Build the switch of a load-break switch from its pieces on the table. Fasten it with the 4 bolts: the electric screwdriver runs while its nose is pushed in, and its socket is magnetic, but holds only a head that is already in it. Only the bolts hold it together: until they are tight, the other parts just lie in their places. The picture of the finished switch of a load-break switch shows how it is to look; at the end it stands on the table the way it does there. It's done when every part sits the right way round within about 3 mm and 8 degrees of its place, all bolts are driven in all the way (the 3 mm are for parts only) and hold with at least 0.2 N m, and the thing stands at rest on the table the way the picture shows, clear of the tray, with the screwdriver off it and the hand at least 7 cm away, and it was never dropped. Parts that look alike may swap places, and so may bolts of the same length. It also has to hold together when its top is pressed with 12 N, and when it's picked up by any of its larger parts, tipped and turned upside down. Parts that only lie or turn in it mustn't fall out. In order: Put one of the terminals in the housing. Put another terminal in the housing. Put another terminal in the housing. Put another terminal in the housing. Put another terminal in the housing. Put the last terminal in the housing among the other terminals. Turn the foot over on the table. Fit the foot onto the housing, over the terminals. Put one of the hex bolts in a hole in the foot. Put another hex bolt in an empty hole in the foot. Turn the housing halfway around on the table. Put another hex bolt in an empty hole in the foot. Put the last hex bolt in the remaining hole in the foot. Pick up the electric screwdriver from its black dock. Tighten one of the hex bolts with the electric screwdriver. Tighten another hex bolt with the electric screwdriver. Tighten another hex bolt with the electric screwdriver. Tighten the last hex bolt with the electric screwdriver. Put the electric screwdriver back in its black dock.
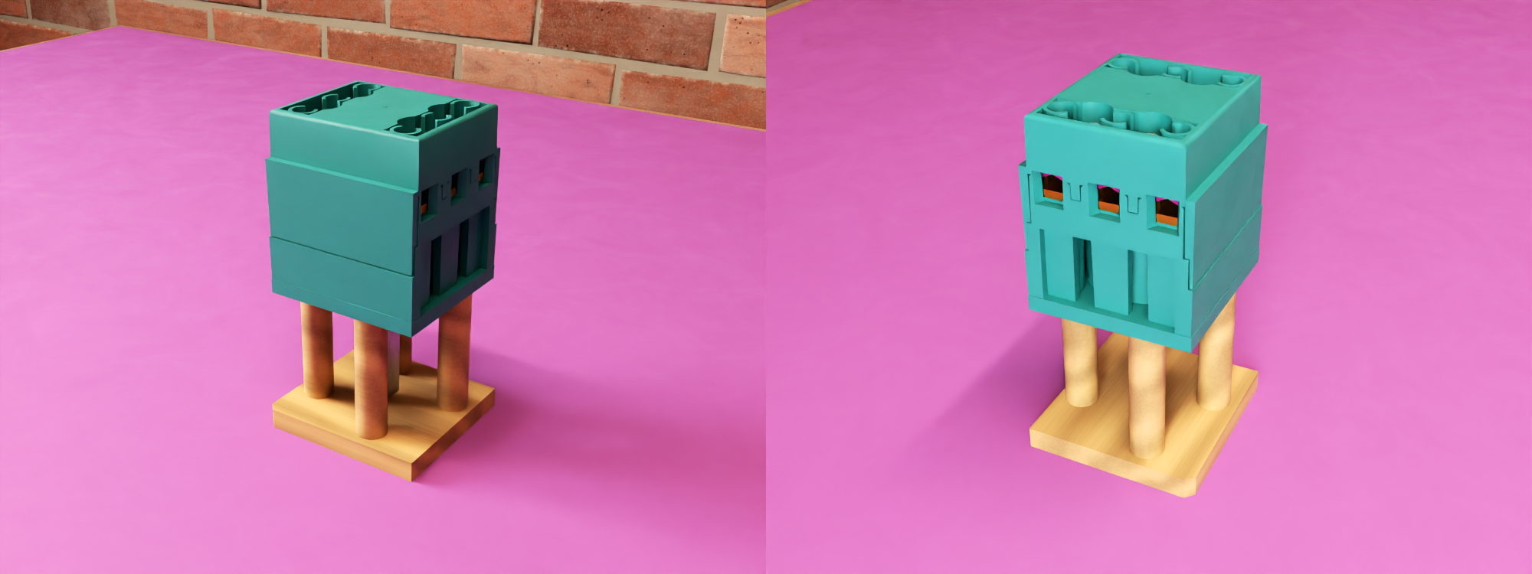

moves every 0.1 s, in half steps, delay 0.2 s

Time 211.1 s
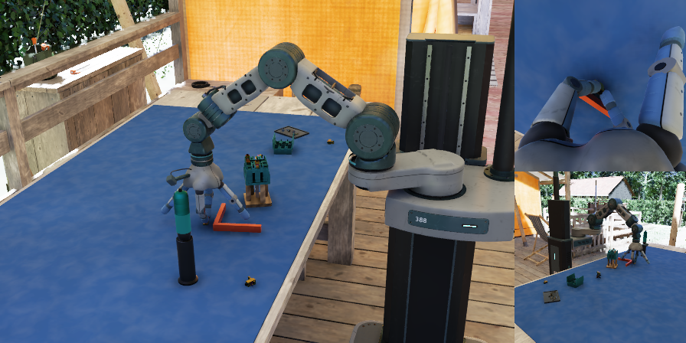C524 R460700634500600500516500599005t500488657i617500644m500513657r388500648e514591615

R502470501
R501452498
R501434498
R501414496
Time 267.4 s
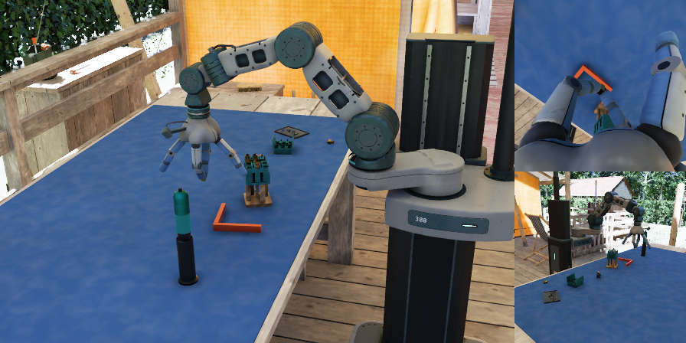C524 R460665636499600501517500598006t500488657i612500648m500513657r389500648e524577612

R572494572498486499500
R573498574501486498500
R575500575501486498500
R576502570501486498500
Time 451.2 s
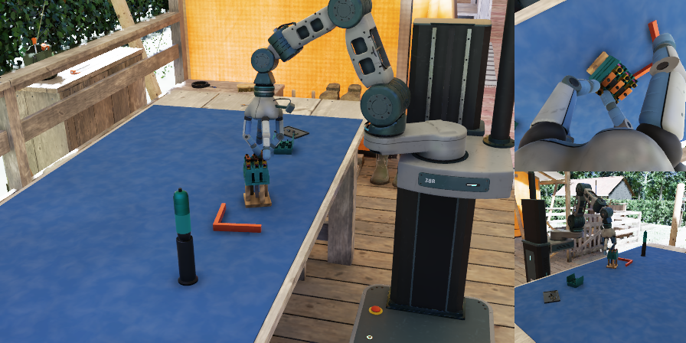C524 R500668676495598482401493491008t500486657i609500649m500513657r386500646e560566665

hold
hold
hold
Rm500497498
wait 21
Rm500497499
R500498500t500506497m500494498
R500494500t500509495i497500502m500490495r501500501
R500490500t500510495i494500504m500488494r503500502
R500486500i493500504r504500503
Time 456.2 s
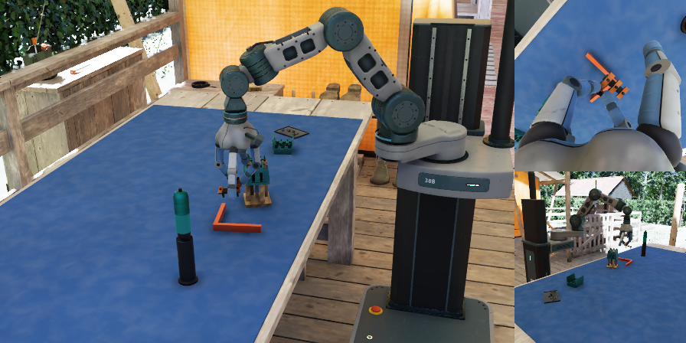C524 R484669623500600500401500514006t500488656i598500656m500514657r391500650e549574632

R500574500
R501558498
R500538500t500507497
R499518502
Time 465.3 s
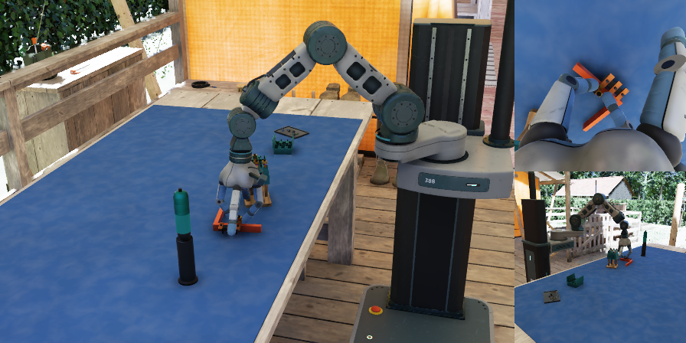C524 R483695623494600493401495514016t500483657i618500643m500518657r378500640e540582634

Ri502500498r499500499
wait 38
R500500500504500498500
R498500499516500494500
R498500499527500492500
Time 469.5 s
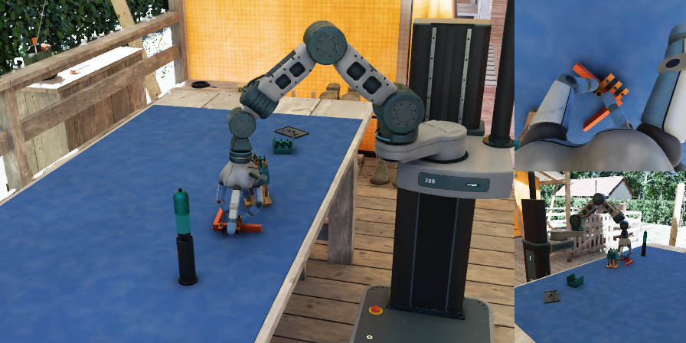C524 R483695623494600493401495514017t500482657i624500638m500518657r376500638e540582634

R499498497530500491500
R501498498524500492500
R501498498515500496500
hold
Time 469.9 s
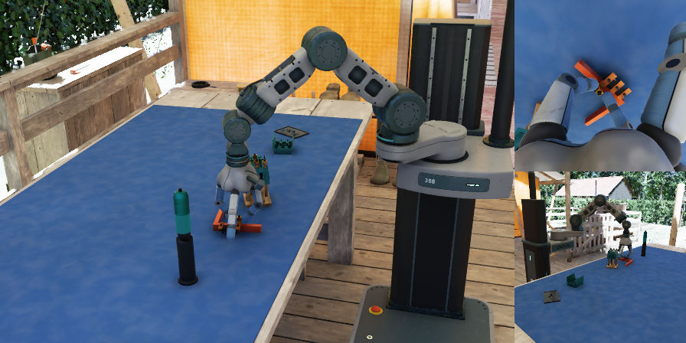C524 R483695623499600508401498513017t500482657i624500638m500518657r376500638e539584627

hold
hold
hold
hold
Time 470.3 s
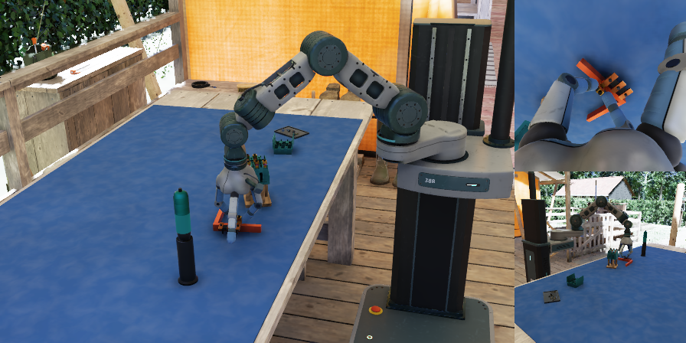C524 R483695623501599514401499513017t500482657i624500638m500518657r376500638e539586624

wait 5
Rt500502500m500497500
Rt500504500m500495500
hold
Rt500504500m500495500
Rt500504500m500499500
Rt500502499m500496498
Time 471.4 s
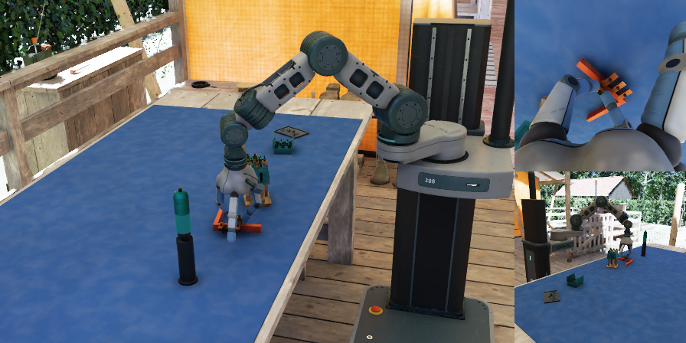C524 R483695623501599514401499513010t500485657i624500638m500514658r376500638e539586624

Rt500504497i498500502m500491495r503500502
Rt500507495i495500505m500485491r506500506
Ri493500506r507500506
Rt500508496i493500505m500487493r507500505
Ri493500505m500488494r507500505
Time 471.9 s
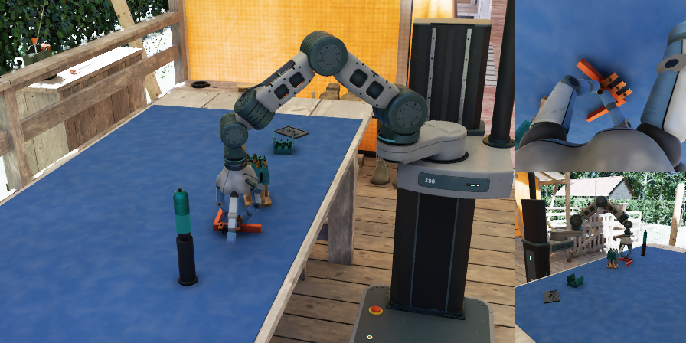C524 R483695623501599514401499513007t500486657i622500640m500513657r379500641e539586624

Ri493500505r507500505
Ri493500505r507500505
Ri493500505r507500505
Ri493500504r507500504
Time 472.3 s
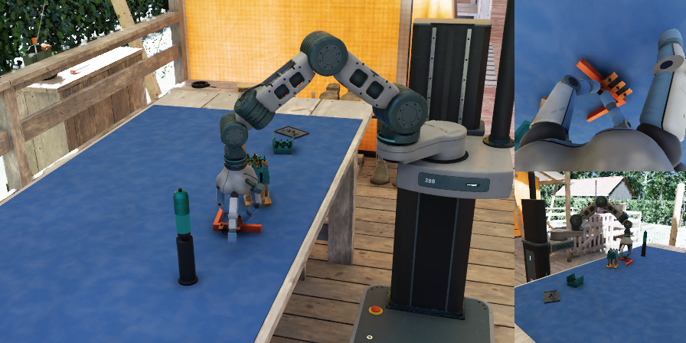C524 R483695623501599514401499513007t500487656i614500646m500513657r387500647e539586624

Ri493500504r507500504
Ri492500504
Ri493500504r505500503
Ri494500503r504500502
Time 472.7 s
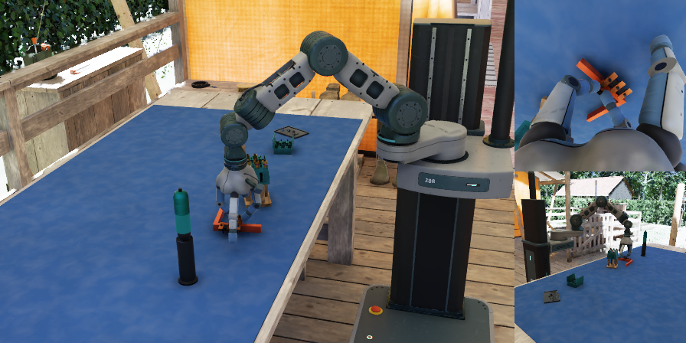C524 R483695623501599514401499513007t500487656i605500652m500513657r395500652e539586624

hold
hold
Rr502500500
Rr502500501
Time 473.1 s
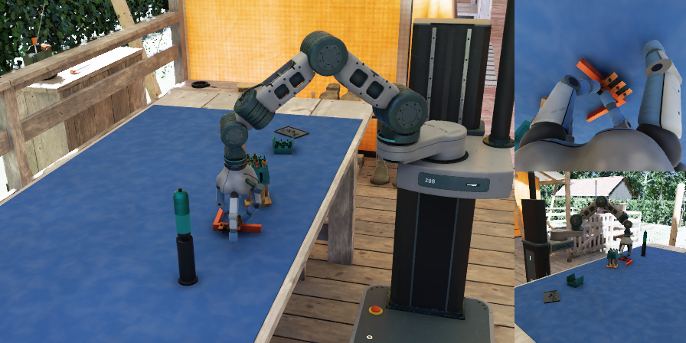C524 R483695623501599514401499513007t500487656i598500656m500513657r402500655e539586624

hold
R500494500
R500484500
R500468500t500507497m500487493
R500454500
R498434499
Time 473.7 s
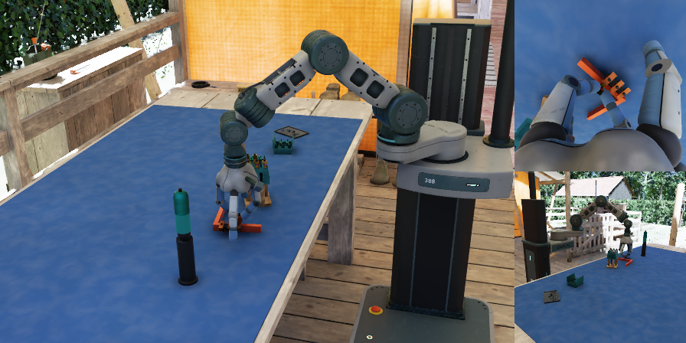C524 R483693623501599514401499513007t500487656i598500656m500513657r403500656e539585624

R497414501
R499398502
R502392504
R507402522498498499500
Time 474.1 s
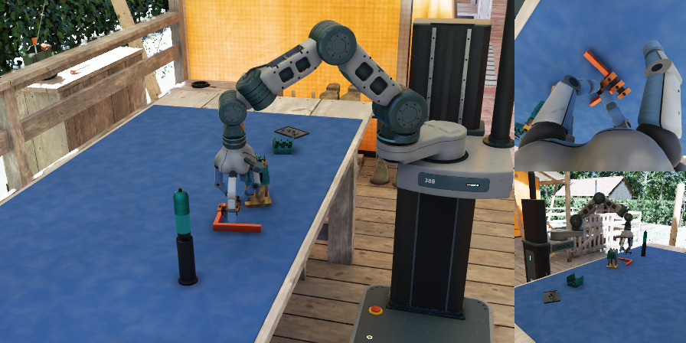C524 R483678623501599514401499513007t500487657i598500656m500513657r403500656e544580625

R514418548497494498500
R520446578495490497500
R523472595492488497500
R524494603491488499500
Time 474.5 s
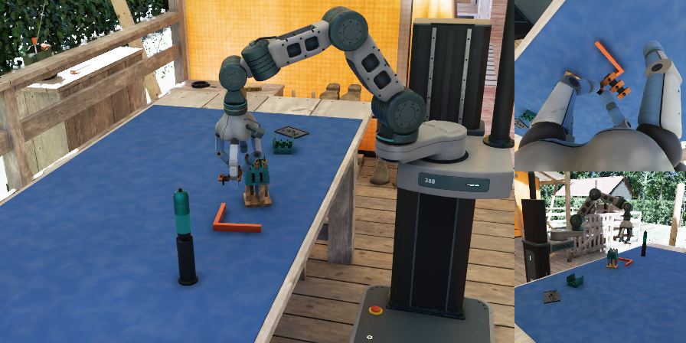C524 R485659630500599512401499510007t500487657i598500656m500513657r403500656e551573629

R527502607491486499500
R527500607493486500500
R525496606493488500500
R522496597493488500500
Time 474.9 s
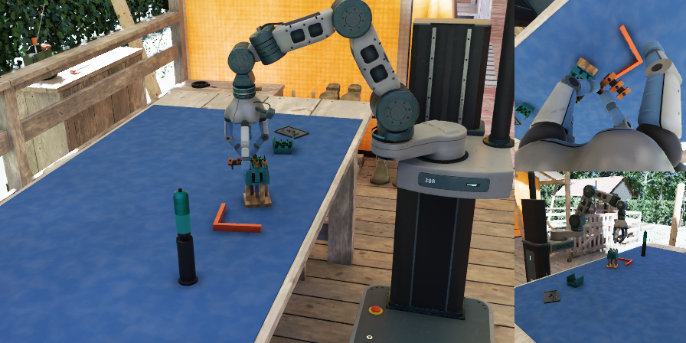C524 R490657651500600506400500500007t500487657i598500656m500513657r403500656e557567641

R520500586494490498500
R516500566496492499500
R512500547496494499500
R507498526
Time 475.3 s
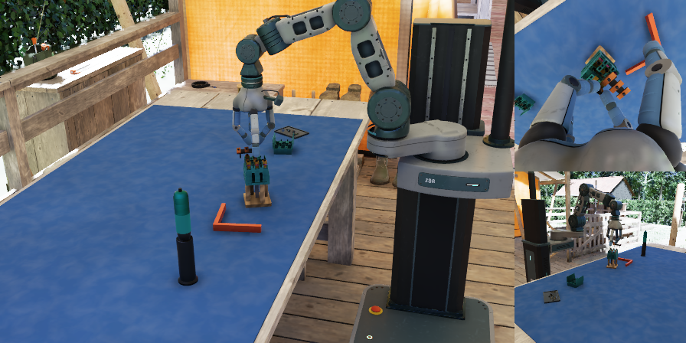C524 R494657670500600501400500492007t500487657i598500656m500513657r403500656e560565652

hold
hold
hold
hold
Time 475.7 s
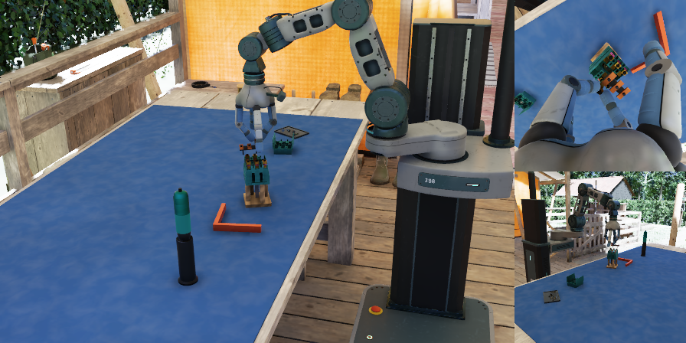C524 R496657675500600500400500490007t500487657i598500656m500513657r403500656e560565656

hold
R500500500
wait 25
Rt500507496
hold
hold
hold
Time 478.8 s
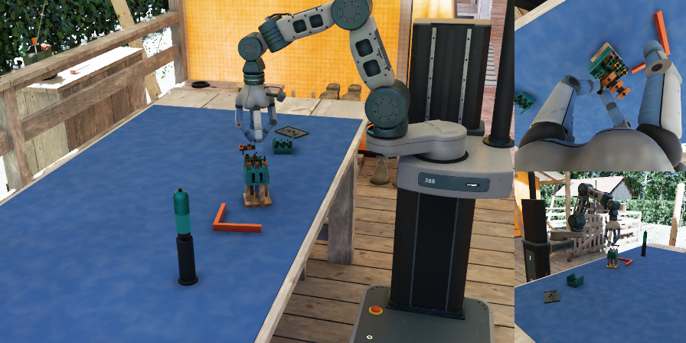C524 R496657675500600500400500490007t500487656i598500656m500513657r403500656e560565656

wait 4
Rt500507497
hold
hold
hold
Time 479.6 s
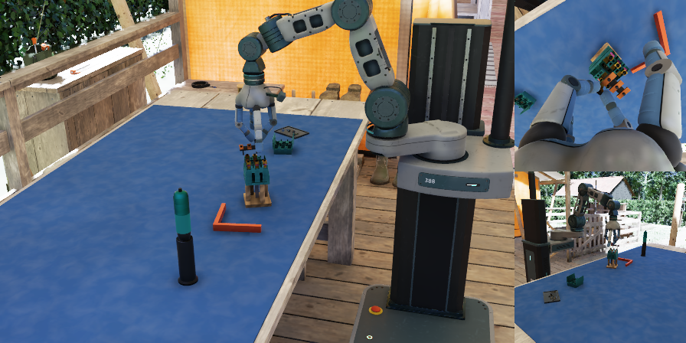C524 R496657675500600500400500490006t500487656i598500656m500513657r403500656e560565656

R502500501499500502500
R512508503494498513500
R526516508486496524500
R535520509482496531500
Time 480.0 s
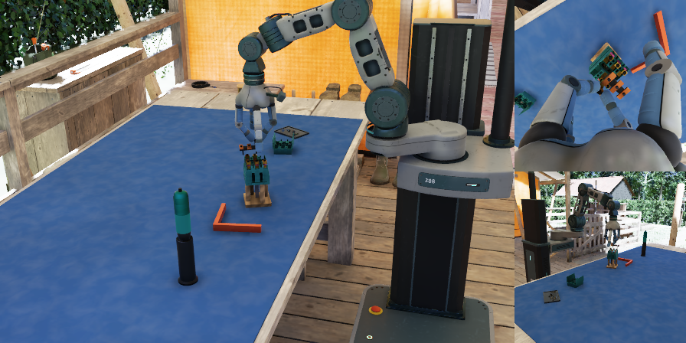C524 R496657675500600500400500490007t500487656i598500656m500513657r403500656e560565656

R533522505483496529500
R521524502488498521500
R512524501
R504516501498500503500
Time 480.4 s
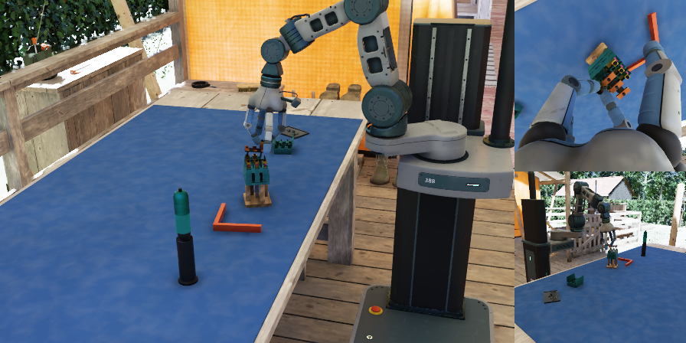C524 R501661676481598489403480488007t500487656i598500656m500513657r403500656e570562658

hold
hold
hold
R500500500
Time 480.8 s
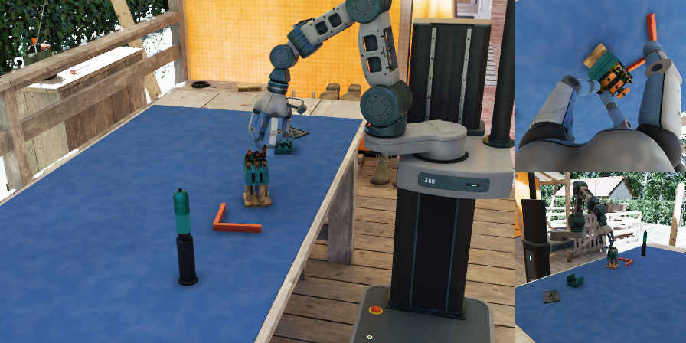C524 R502664676477596487404475489007t500487656i598500656m500513657r403500656e571562659

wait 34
R500504500497500501500
R497508501
R497510501497502501500
R498510499
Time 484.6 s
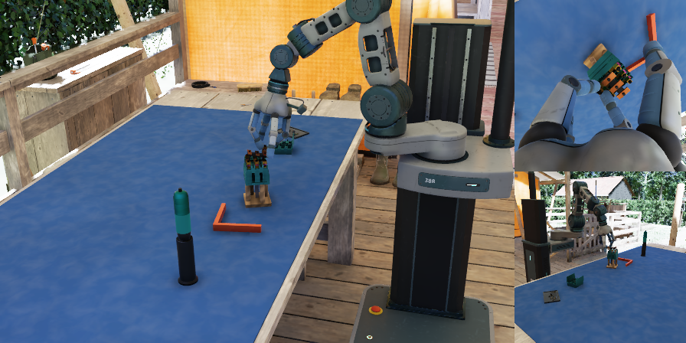C524 R502665676477596486404475489007t500487656i598500656m500513657r403500656e571562659

R500508500
R499506502
R502504501
R506502499
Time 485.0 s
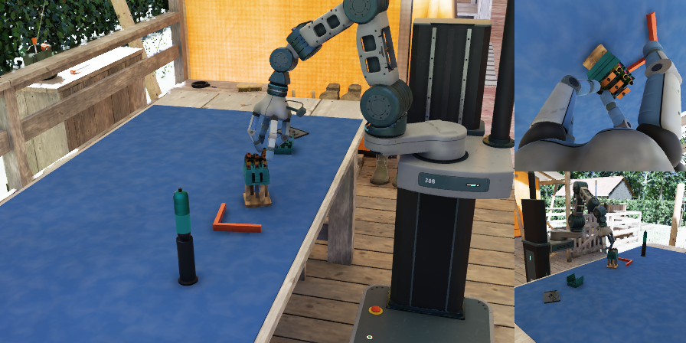C524 R502667676477596485404475490007t500487657i598500656m500513657r403500656e569562660

R503502499500500493500
R496502499502500482500
R488502499501500477500
R489502498502500475500
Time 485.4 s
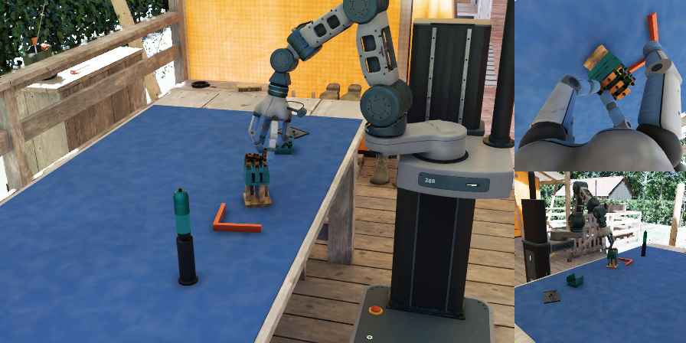C524 R502667676478596485403476490006t500487656i598500656m500513657r403500656e569563661

R491504499501500477500
R492506497502498479500
R500500500500500500500
hold
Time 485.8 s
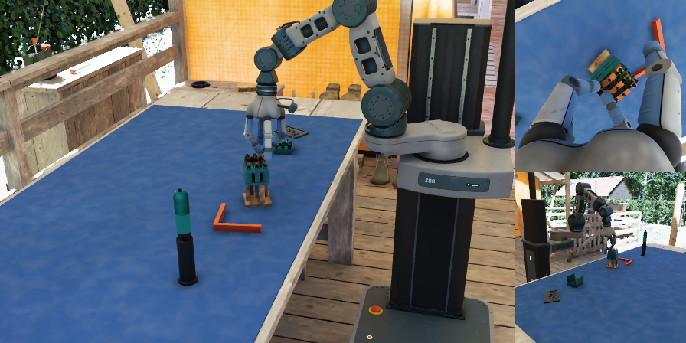C524 R501667676494599487401493490006t500487656i598500656m500513657r403500656e561565662

hold
hold
hold
hold
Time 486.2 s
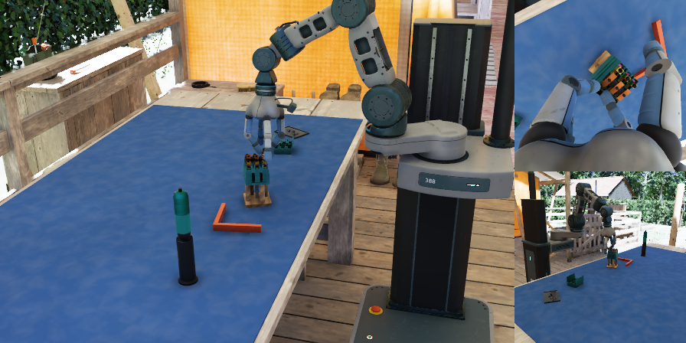C524 R501667676494599487401493490006t500487657i598500656m500512657r403500656e561565662

hold
hold
hold
hold
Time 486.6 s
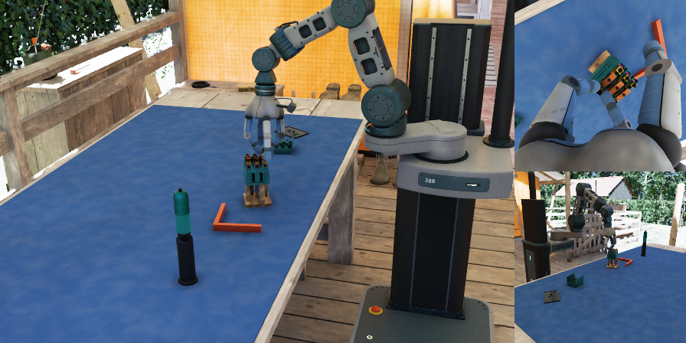C524 R501667676494599487401493490006t500487657i598500656m500512657r403500656e561565662

hold
hold
hold
hold
hold
hold
hold
hold
hold
Rm500488494
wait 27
R500498500501500503500
R498496499
R501494498500498507500
R503494499498498513500
R507496500498500518500
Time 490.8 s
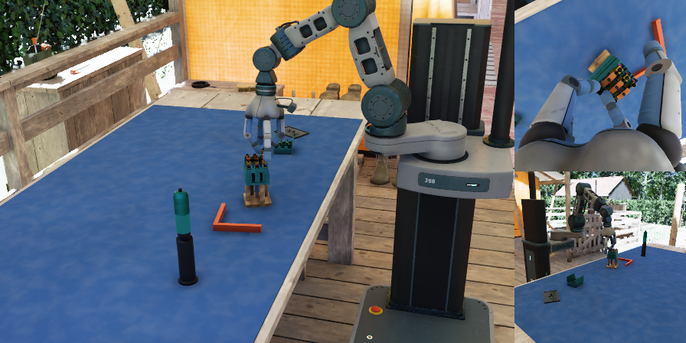C524 R501667676493599487401492490006t500487657i598500656m500513657r403500656e562565662

R507498500497500522500
R507500500499500523500
R507500500498500521500
R504500501497500515500
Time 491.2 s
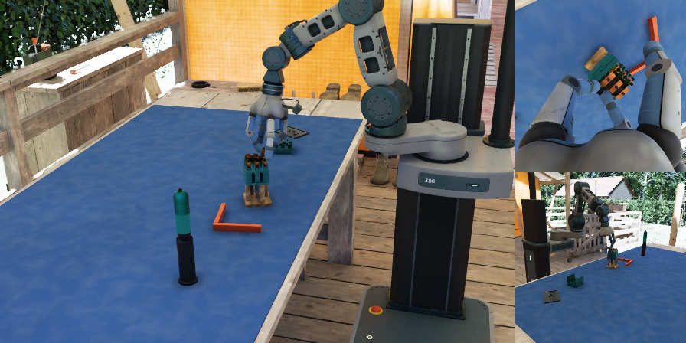C524 R501666675482597486403480489006t500487657i598500656m500513657r403500656e567563661

hold
hold
hold
hold
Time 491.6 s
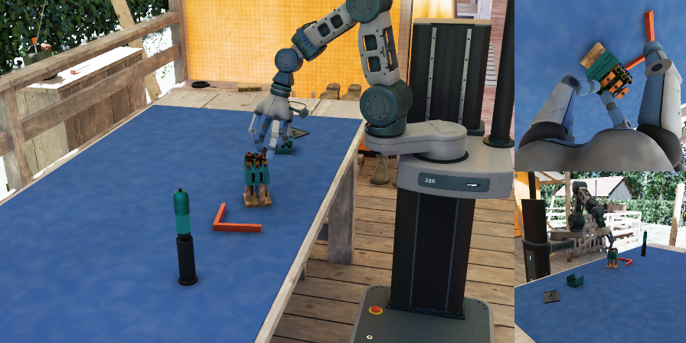C524 R502666676471594484405469489006t500487657i598500656m500513657r403500656e571562660

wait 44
R500502500494500501500
R500504500492498502500
R498506503493498500500
R499506502
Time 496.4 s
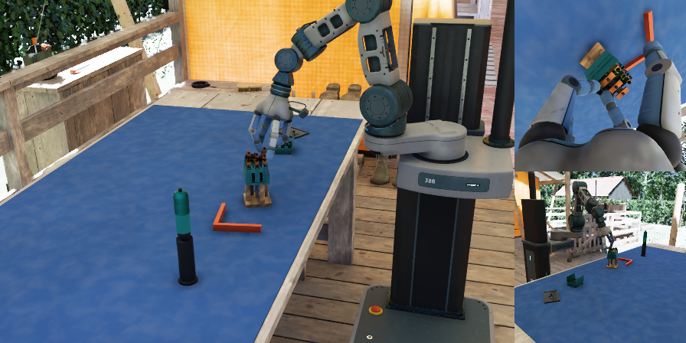C524 R502666675471594483405469490006t500487657i598500656m500513657r403500656e571562661

R503504499
R506500499
R502498501500500493500
R496500502501500484500
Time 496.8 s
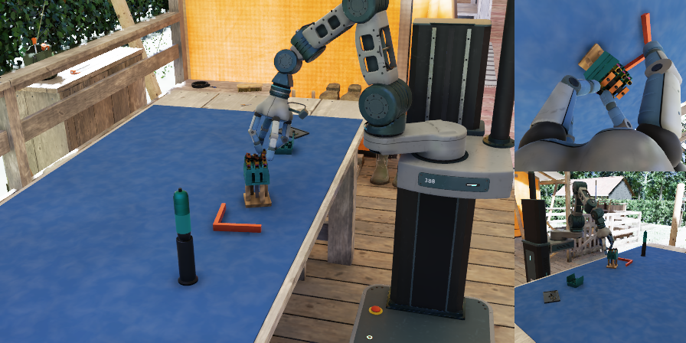C524 R502668675472594480405469490006t500487657i598500656m500513657r403500656e569562663

R494500501502500479500
R496500499502500479500
R494500498502500479500
R493500500503500478500
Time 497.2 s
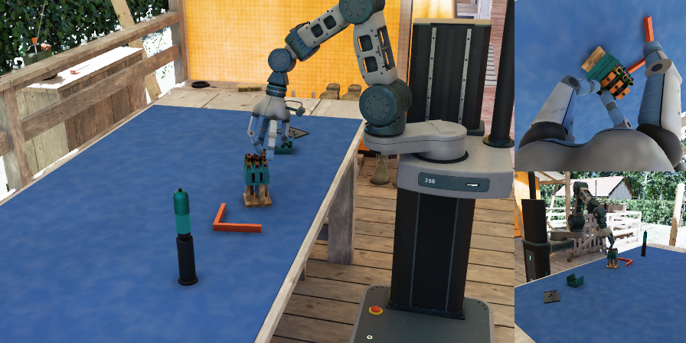C524 R501668676480596480403478490006t500487657i598500656m500513657r403500656e567563663

R493502500503500478500
R494502498503500481500
R496502499502500487500
R497500501500500493500
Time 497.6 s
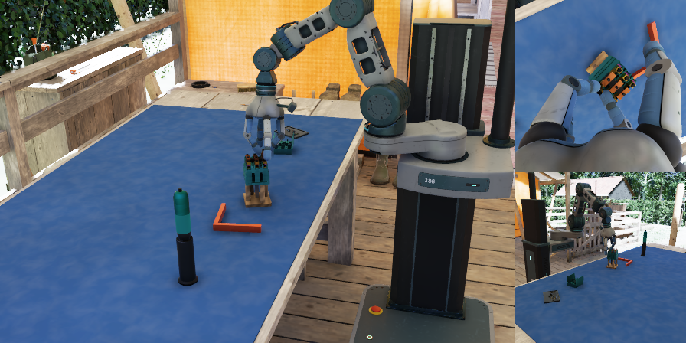C524 R500668676495598482401493489006t500487657i598500656m500513657r403500656e560566665

R500500500
R499500497
R499500497501500503500
R500500500499500504500
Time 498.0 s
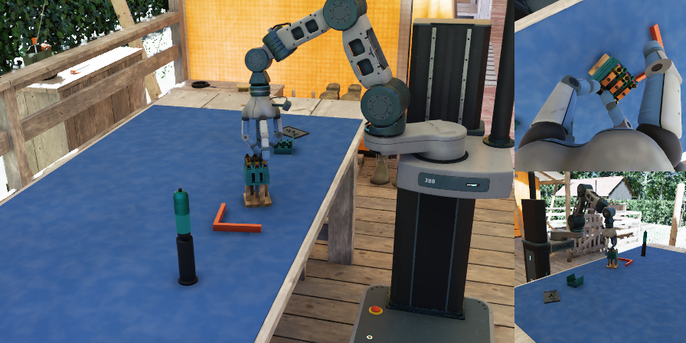C524 R500668676501598482401500490006t500487657i598500656m500513657r403500656e557567665

R500502500499500504500
R500502500499500504500
hold
Rt500508496
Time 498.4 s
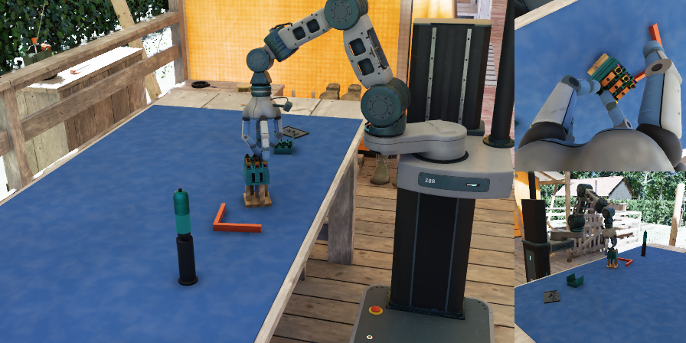C524 R500668675499598482401497490006t500487657i598500656m500512657r403500656e557567665

hold
hold
hold
hold
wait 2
